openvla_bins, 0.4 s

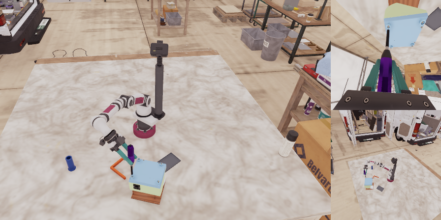R -161 243 1195, 62 75 23, 42 -56 71, 30. Camera 1292, 3 -78 -63

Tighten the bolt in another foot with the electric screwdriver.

127 137 134 128 128 128 0
